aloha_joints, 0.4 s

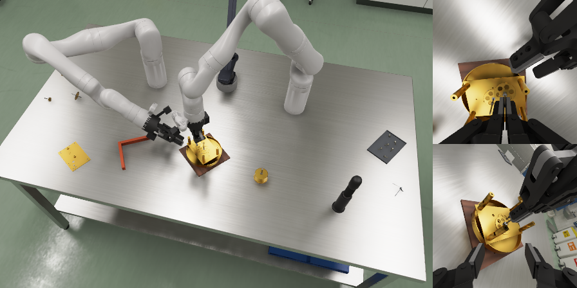R joints -49 81 -62 127 -2 6 152, 408 -102 77, 8 89 -45, 72 25 64, 60. L joints 38 38 -12 93 10 50 -8, 401 -28 105, 0 0 -100, -73 -69 0, 1. Camera 1139 258 1235, -54 -15 -83, -25 97 -1
[0.670, 0.671, -0.212, 1.623, 0.166, 0.867, -0.134, 0.02, -0.863, 1.416, -1.075, 2.219, -0.038, 0.106, 2.649, 0.70]

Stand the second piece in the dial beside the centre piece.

[0.673, 0.666, -0.204, 1.645, 0.172, 0.845, -0.146, 0.00, -0.863, 1.416, -1.075, 2.219, -0.038, 0.106, 2.648, 0.70]
